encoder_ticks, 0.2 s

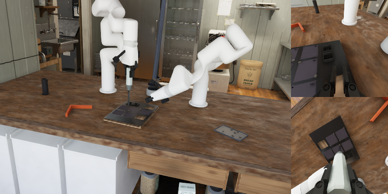R joints 39 -10 1 124 0 66 73, 385 -57 251, 0 1 -100, -55 -84 -1, 34. L joints 119 -44 -96 160 47 17 -134, 273 43 66, -26 -79 -56, -95 32 -1, 15. Camera 1652 373 604, -91 -24 -35, -27 96 5
2495,1938,2055,3454,2051,2797,2878,34,3405,1549,952,3870,2577,2243,521,15

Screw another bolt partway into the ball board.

2493,1929,2058,3412,2051,2848,2878,0,3218,1687,1103,3858,2492,2420,607,10
